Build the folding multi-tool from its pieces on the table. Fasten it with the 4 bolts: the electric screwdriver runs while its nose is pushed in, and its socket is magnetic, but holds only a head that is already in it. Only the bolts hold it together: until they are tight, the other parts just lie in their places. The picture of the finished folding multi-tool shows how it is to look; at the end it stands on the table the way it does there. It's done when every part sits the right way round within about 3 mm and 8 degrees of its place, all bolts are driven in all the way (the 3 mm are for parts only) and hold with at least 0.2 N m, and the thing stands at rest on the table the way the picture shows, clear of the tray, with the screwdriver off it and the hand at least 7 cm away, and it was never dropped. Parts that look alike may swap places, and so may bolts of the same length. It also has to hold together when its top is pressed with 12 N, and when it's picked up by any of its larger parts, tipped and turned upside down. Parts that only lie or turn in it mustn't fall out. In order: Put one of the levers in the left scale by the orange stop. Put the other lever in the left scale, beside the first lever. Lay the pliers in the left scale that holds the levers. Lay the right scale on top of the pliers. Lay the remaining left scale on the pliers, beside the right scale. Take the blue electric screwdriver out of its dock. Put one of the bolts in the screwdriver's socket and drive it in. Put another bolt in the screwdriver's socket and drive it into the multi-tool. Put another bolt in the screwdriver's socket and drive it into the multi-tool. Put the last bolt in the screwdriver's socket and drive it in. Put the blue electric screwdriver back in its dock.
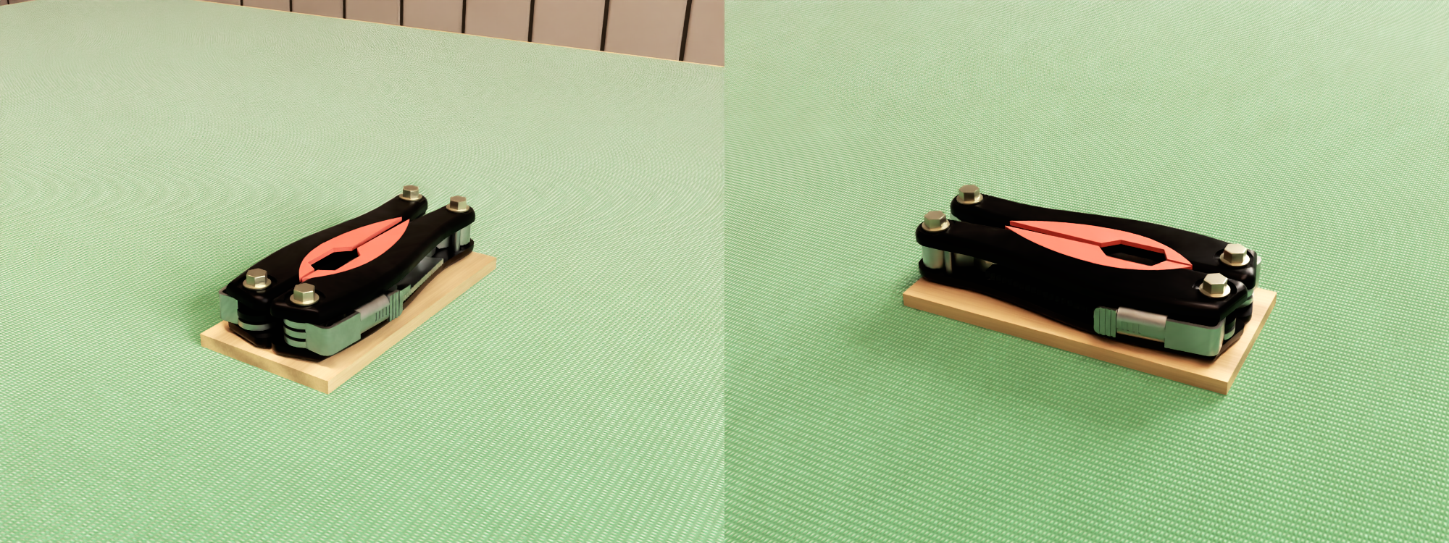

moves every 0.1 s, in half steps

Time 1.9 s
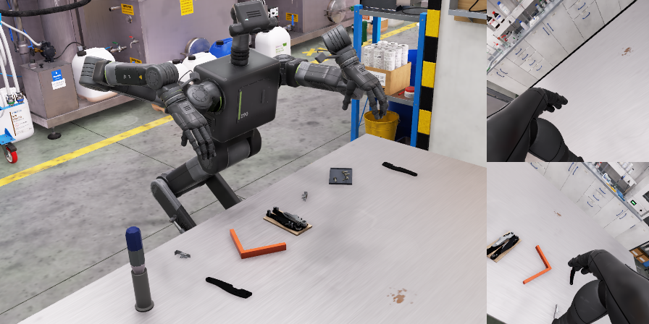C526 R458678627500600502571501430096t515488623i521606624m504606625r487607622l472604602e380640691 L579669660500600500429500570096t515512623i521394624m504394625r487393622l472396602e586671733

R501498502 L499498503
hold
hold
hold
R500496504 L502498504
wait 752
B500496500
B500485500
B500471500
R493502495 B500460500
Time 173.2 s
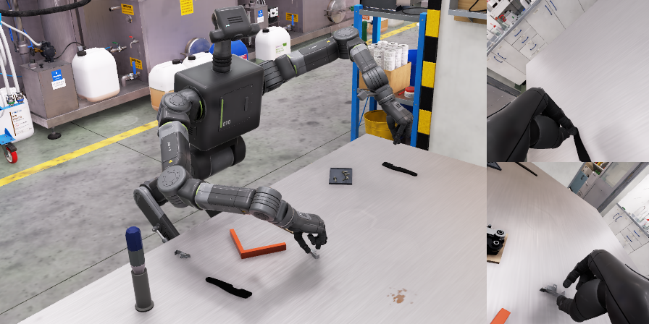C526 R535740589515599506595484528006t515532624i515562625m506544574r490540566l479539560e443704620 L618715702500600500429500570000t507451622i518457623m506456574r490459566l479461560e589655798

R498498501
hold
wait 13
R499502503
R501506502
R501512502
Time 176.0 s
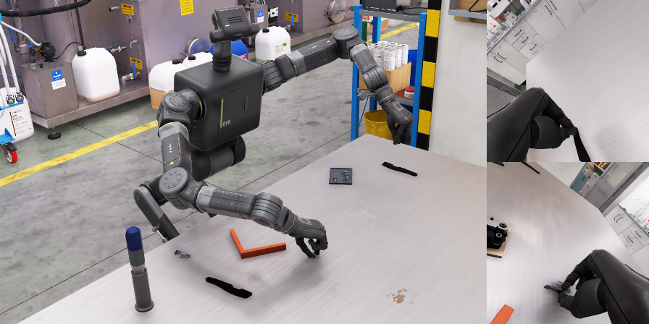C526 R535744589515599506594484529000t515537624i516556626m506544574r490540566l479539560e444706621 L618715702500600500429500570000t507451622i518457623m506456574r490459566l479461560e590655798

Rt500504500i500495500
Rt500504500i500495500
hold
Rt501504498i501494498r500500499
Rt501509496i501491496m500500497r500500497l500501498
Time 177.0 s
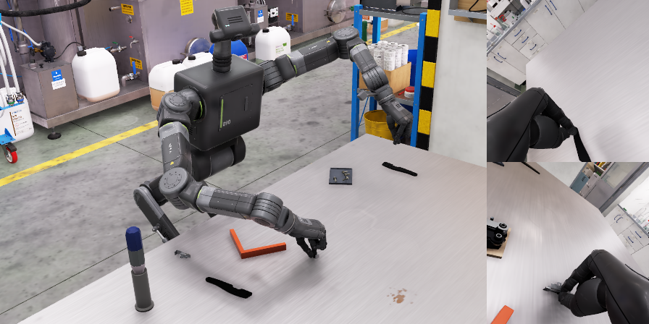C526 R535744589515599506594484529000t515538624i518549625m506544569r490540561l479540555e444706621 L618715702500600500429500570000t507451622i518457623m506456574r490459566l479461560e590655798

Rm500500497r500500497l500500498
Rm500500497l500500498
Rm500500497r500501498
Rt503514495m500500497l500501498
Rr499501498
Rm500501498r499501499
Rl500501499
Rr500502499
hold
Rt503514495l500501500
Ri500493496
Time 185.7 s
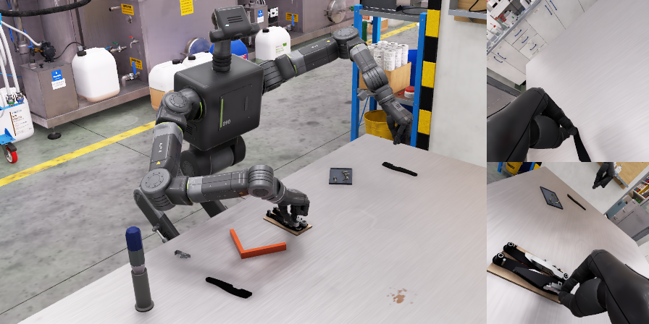C526 R524737620507600507580490559000t515539624i517550625m506545563r490543556l478542551e431706621 L618715702500600500429500570000t507451622i518457623m506456574r490459566l479461560e589654798

hold
R498498501
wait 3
R498500501
hold
hold
R500498500
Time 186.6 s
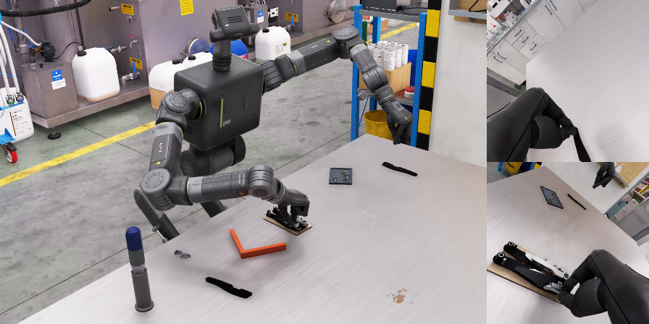C526 R524738620507600507580490559000t515539624i517550625m506545563r490543556l478542551e430706621 L618715702500600500429500570000t507451622i518457623m506456574r490459566l479461560e589654798

hold
hold
hold
R499498503
hold
hold
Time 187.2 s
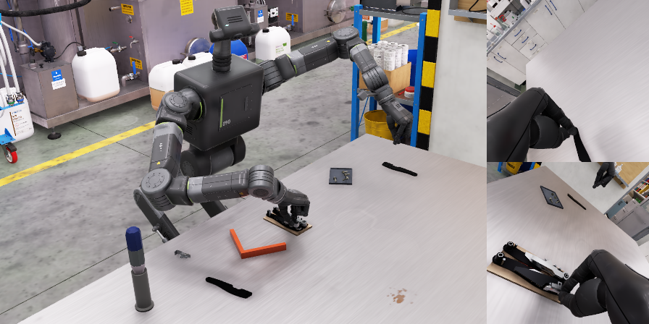C526 R524738620507600507580490559000t515539624i517550625m506545563r490543556l478542551e431706621 L618715702500600500429500570000t507451622i518457623m506456574r490459566l479461560e589654798

R498500501t504515495
R497500499
hold
hold
Ri501493497
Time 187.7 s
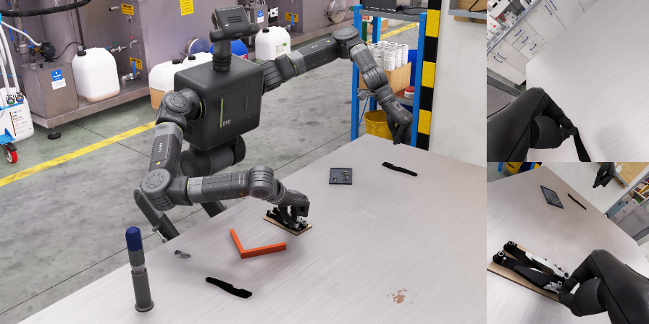C526 R524738620507600507580490559000t516539624i517550625m506545563r490543556l478542551e431706621 L618715702500600500429500570000t507451622i518457623m506456574r490459566l479461560e589654798

hold
hold
hold
hold
hold
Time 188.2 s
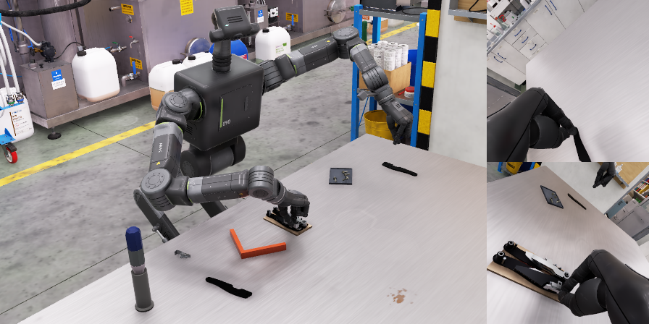C526 R524738620507600507580490559000t516539624i517550625m506545563r490543556l478542551e431706621 L618715702500600500429500570000t507451622i518457623m506456574r490459566l479461560e589654798

hold
hold
Rt502515494
hold
hold
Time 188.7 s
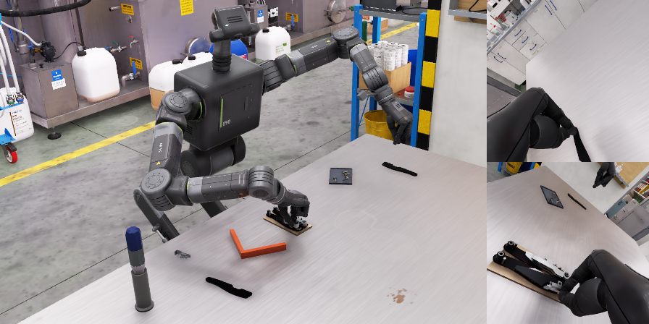C526 R524738620507600507580490559000t515540624i517550625m506545563r490543556l478542551e431706621 L618715702500600500429500570000t507451622i518457623m506456574r490459566l479461560e589654798

Rt503514495
hold
hold
hold
hold
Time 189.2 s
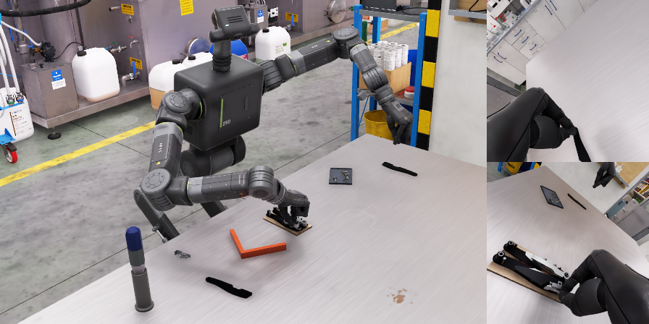C526 R524738620507600507580490559000t515540624i517549625m506545563r490543556l478542551e431706621 L618715702500600500429500570000t507451622i518457623m506456574r490459566l479461560e590654798

hold
hold
hold
hold
hold
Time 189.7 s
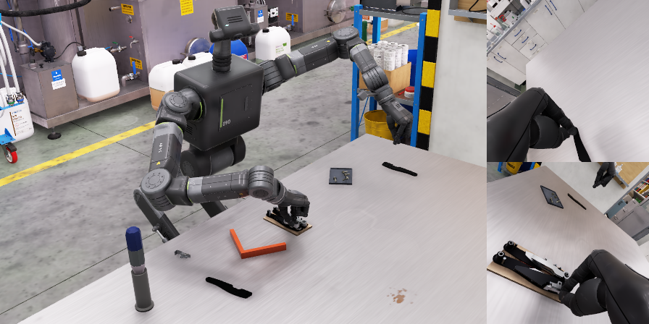C526 R524738620507600507580490559000t515540624i517549625m506545563r490543556l478542551e431706621 L618715702500600500429500570000t507451622i518457623m506456574r490459566l479461560e589654798

hold
Rt504514495
hold
R498500501501500497500
R496502502500504496500
